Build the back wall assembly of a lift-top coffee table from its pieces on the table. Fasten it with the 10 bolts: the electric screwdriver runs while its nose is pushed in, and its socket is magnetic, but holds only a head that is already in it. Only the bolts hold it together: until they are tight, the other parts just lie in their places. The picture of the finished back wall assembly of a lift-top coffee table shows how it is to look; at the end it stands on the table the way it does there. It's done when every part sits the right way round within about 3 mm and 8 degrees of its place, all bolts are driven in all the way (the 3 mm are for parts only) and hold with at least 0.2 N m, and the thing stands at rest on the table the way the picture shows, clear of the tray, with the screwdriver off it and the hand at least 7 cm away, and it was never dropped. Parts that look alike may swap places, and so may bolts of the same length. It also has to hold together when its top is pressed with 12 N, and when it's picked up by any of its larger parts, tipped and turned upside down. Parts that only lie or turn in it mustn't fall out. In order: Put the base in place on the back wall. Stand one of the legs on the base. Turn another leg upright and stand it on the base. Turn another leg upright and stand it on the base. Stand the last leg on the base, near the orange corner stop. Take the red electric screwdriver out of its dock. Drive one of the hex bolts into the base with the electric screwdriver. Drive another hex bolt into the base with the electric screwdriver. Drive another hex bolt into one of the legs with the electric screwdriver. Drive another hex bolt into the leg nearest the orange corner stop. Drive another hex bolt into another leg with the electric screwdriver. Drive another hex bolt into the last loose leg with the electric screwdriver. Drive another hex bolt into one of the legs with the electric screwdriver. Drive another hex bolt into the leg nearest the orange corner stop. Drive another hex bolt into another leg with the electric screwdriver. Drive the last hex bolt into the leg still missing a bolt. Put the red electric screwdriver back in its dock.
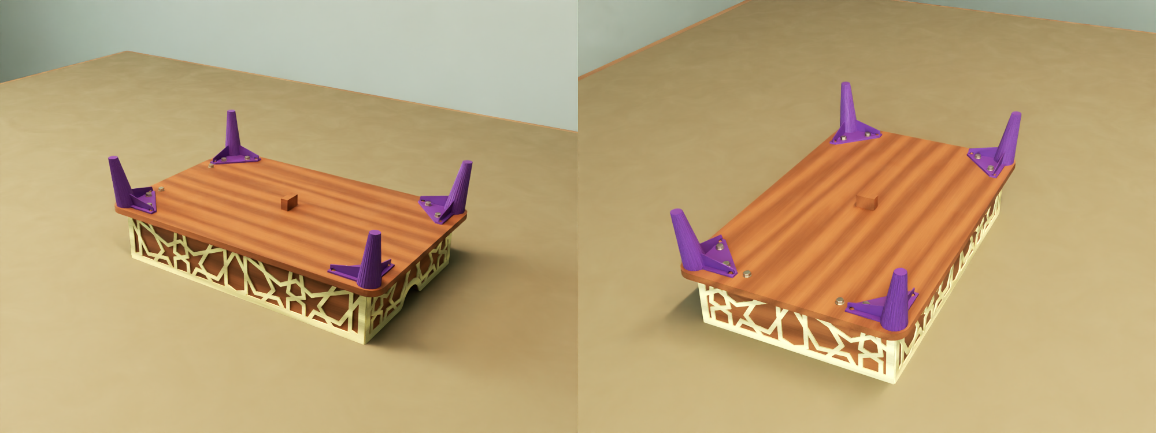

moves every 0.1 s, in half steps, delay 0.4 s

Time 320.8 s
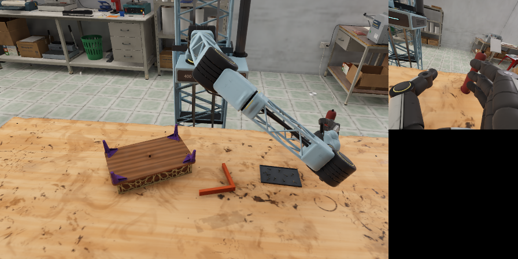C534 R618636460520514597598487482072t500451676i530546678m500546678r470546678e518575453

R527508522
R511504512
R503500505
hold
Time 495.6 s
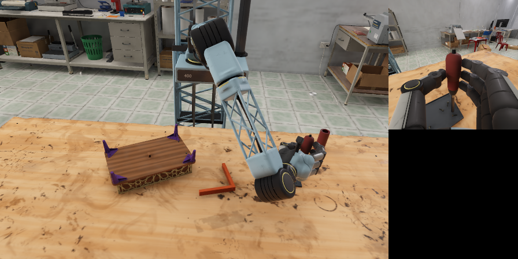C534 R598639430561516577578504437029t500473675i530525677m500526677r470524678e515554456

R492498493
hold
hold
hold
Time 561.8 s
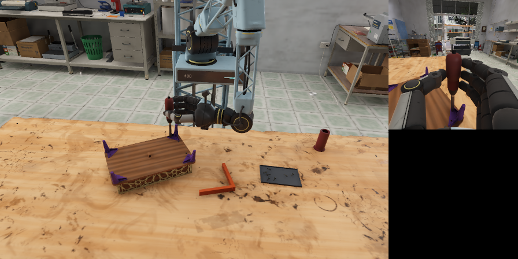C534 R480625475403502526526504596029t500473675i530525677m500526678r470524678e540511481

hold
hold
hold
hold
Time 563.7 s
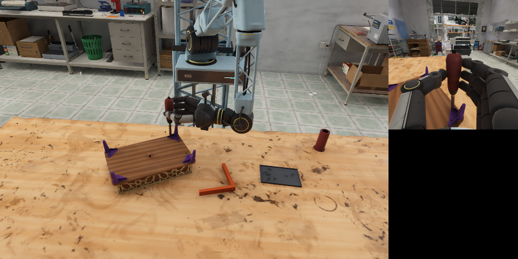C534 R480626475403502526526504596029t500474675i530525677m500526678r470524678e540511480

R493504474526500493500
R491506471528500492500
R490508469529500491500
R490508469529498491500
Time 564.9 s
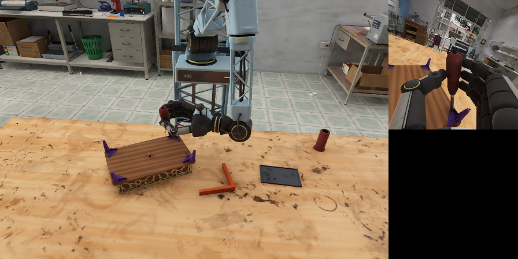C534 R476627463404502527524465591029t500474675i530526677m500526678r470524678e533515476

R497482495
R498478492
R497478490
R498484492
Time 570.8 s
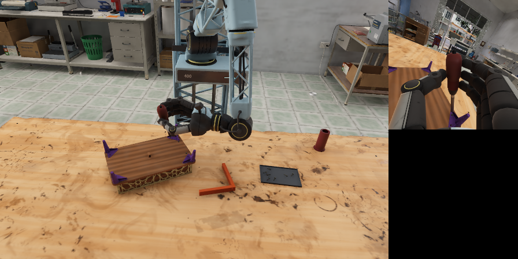C534 R475623459404502526524462589029t500473675i530525677m500526677r470524678e532512478

Rt500519493
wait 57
R500496500
R503488496
R514482493499496498500
R534476487496490497500
R557474484495482496500
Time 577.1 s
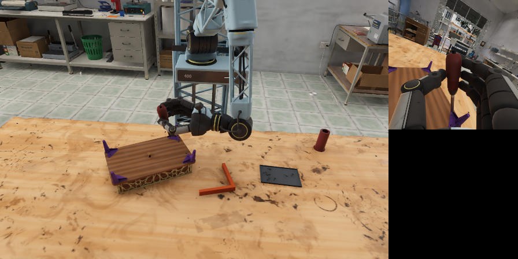C534 R475623459404502526524462589029t500473676i530525677m500526677r470523678e532512478

R578476477493476495500
R594482473490470494500i500490497
R602486471489468492500
R605490472489468492500e542480532
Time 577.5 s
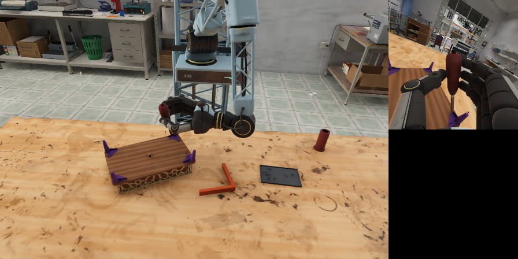C534 R478620458403503523521463590029t500473676i530525677m500526677r470523678e533509480

R602492471489468492500
R602496471489468492500
R603500473489468492500
R606502474489468492500
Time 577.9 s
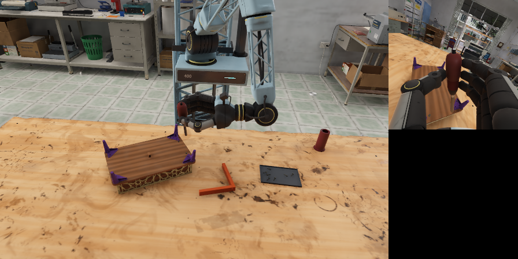C534 R496616452400509504501468595029t500473676i530525677m500526677r470523678e542503487

R605506472489468492500
R603508473489466492500
R601510472489466492500e536508513
R600514475489466492500
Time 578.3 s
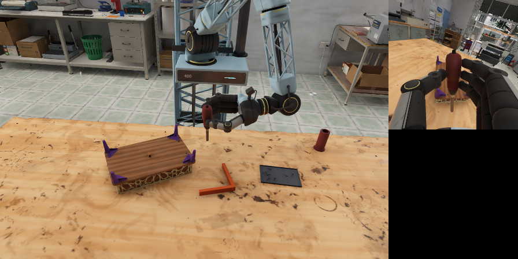C534 R518615446403514481478476595029t500473676i530525677m500526677r470523678e551501493

R600518475489468492500
R600522475489468492500
R601524472491466491500
R596528472491466491500
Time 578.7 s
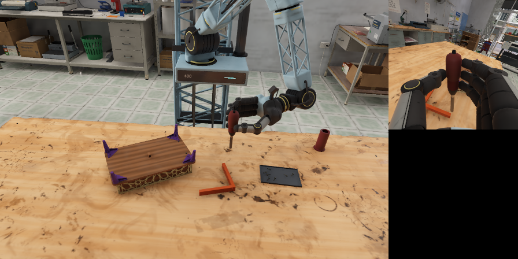C534 R540617440411516458456485588029t500473676i530525677m500526677r470523678e559501497

R590536473490468494500e537534494
R577542475490474494500
R560546480493480495500
R538540487496486497500
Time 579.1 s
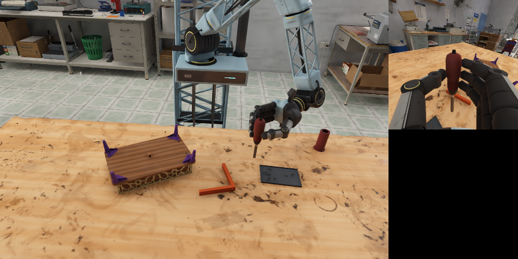C534 R561621434423517438436495577029t500473676i530525677m500526677r470523678e568505499

R517532493
R505520497
R500508500
hold
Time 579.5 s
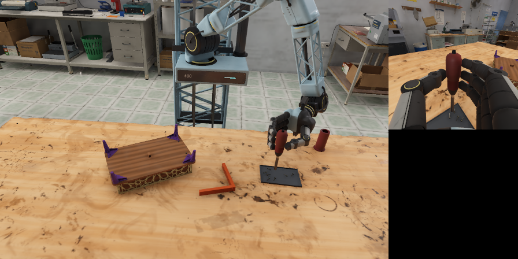C534 R577629428436516424424502565029t500473676i530525677m500526677r470523678e576513497

hold
hold
hold
hold
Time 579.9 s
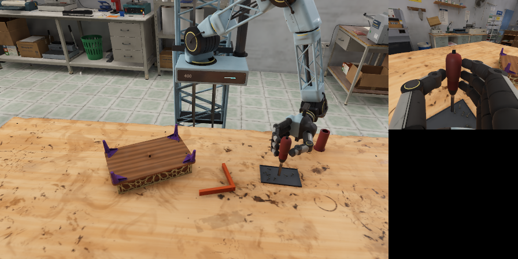C534 R580634428439515422422502562029t500473676i530525677m500526677r470523678e579517496

hold
hold
hold
hold
hold
hold
hold
hold
Rt500520493
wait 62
R500504500
R499510498
R498516496
R498518496
R499514498
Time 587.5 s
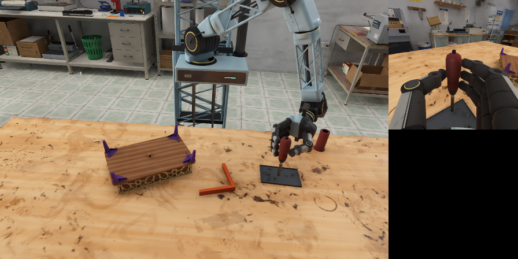C534 R580634427439516422422502562029t500473676i530525677m500526677r470523678e579517496

R500510500
R499506503t500520492
R496502505
R492500506
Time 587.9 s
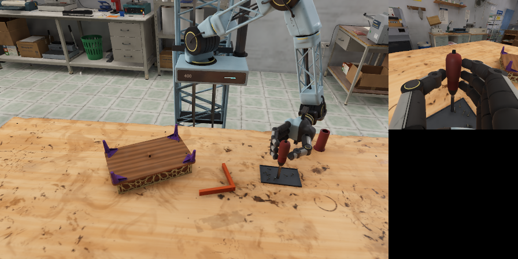C534 R580638427439516422422502562029t500473676i530525677m500526677r470523678e580520495

R492498506
R494500505
hold
hold
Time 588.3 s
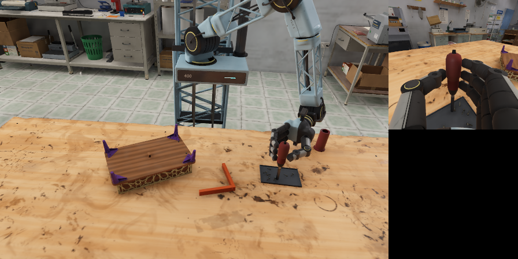C534 R579639427439516422422502562029t500473675i530525677m500526677r470524678e580521494

R502498499
hold
hold
hold
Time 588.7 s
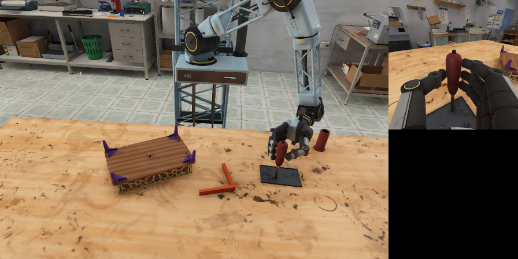C534 R578639428439516422422502562029t500473675i530525677m500526677r470524678e580521495

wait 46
Rt500519493
hold
hold
hold
hold
hold
hold
hold
hold
hold
hold
hold
hold
hold
hold
hold
hold
hold
hold
hold
hold
R498498501
R496498502
R495498503
R495500503
hold
R498498501
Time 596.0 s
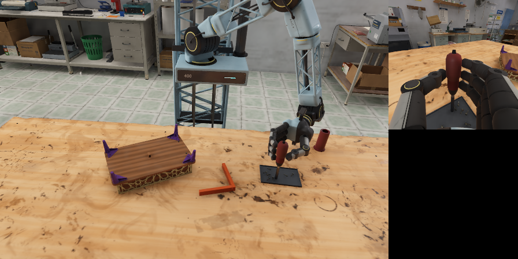C534 R579639428439516422422502562029t500473675i530525677m500526677r470524678e580521495

R501498502
hold
hold
hold
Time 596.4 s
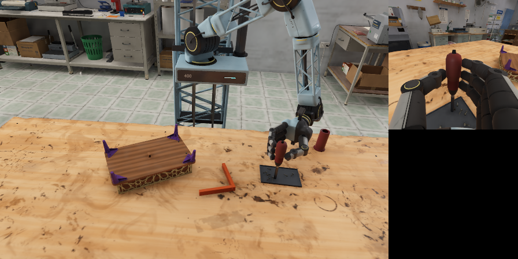C534 R578639429439516422422502562029t500473675i530525677m500526677r470524678e580520495

R500498500
hold
hold
hold
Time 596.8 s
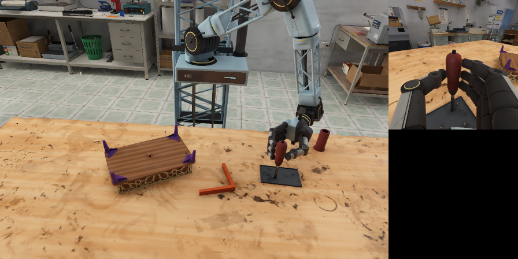C534 R578639429439516422422502562029t500473675i530525677m500526677r470524678e580520495

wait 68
R500496500
R500490500e490494498
R500484500
R498484501
R499486503499502498500
R497488504498506496500
R490490507495516491500
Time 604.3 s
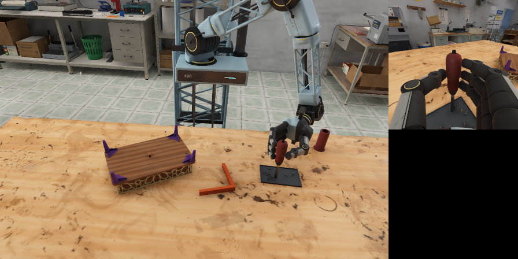C534 R578638429439516422422502562029t500473675i530525677m500526677r470524678e579520495

R481494512493526486500
R476496519489538479500
R471498526486548473500
R470502534484554470500m500488496
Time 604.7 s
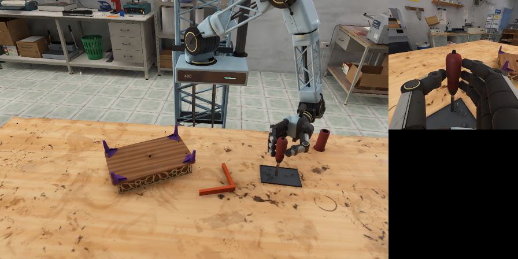C534 R578635429437516424424504564029t500473675i530525677m500526677r470524678e578518495

R472506537483556468500i500491498e473500478
R476508540482558466500
R478510541482560466500
R484514542483560468500i500490497
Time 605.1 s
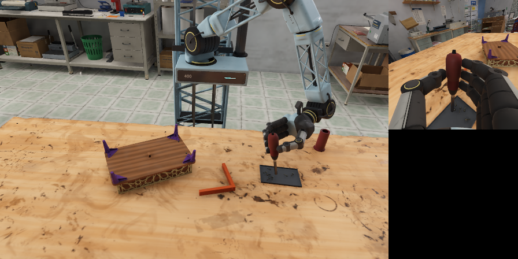C534 R572635434421522442446521582029t500473675i530525677m500526677r470524678e576518494

R489516544483560468500
R495518543484560465500
R500518543484560465500
R505520540482560466500
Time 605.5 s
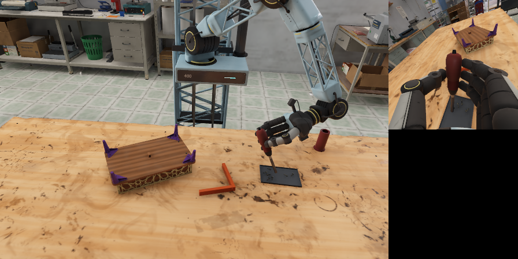C534 R567637443411537473489540591029t500473675i530525678m500526677r470524678e570517490

R510522540482560466500
R514522540484558465500
R518520538484558465500
R522520534484560465500
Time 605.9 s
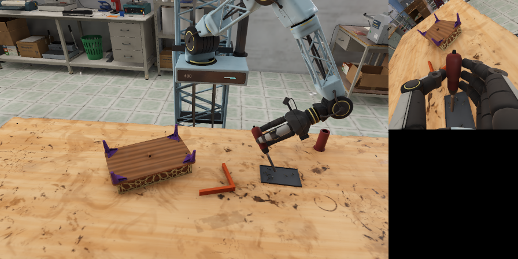C534 R567642452417555504535547581029t500473675i530525678m500526677r470524678e563514487

R526520529483560464500
R529520525483560464500e431468502
R534520523481560465500
R536520517482558466500
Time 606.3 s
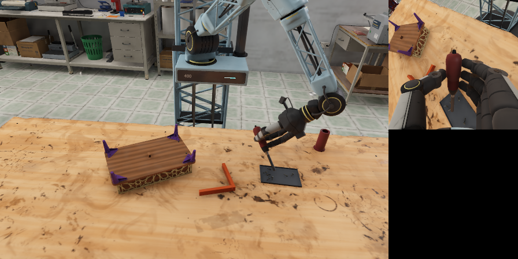C534 R571647461438574525573543553029t500473675i530525678m500526677r470524678e553509486

R536516513484556465500
R533514507485550467500
R527512504486544473500
R520510503490532481500
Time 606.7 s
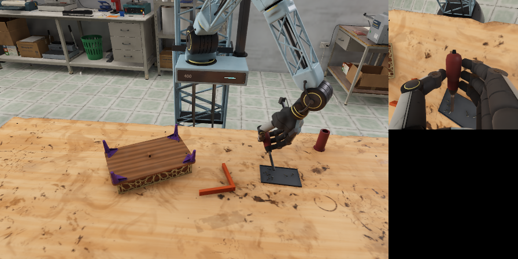C534 R578652466470589534595527513029t500473675i530525678m500526677r470524678e541503487

R513508502494520488500
R505506502498510492500
R503502501
hold
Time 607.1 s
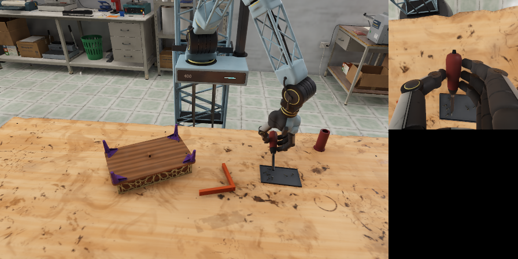C534 R585656467498595530597508479029t500473675i530525678m500526677r470524678e531498489

hold
hold
hold
hold
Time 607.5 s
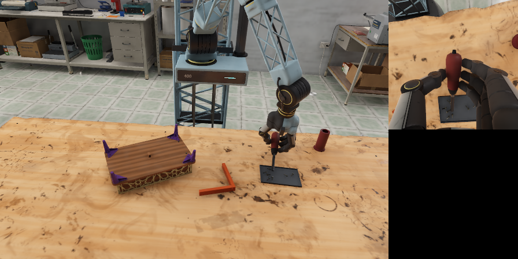C534 R586657468505596529596504472029t500473675i530525678m500526677r470524678e528497489

hold
hold
hold
hold
hold
hold
hold
hold
hold
hold
hold
hold
hold
hold
hold
hold
hold
hold
hold
hold
hold
hold
hold
hold
hold
Ri500489497
Rm500489496
hold
hold
hold
hold
hold
hold
hold
hold
hold
hold
hold
hold
hold
hold
hold
Rr500489496
Rm500489497
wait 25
R498498496
R498500492
R496504484
R497506481
R496506479i500489496
R498504483
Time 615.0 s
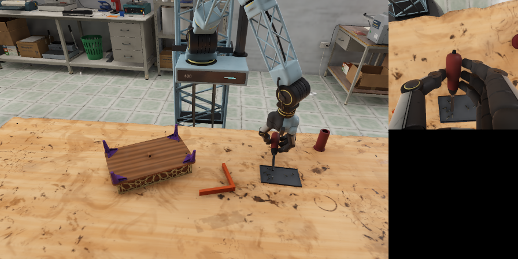C534 R586657467505596529596504472029t500473675i530525678m500526677r470524678e528497489

R498504488
R498504492
R498502492
R496500493
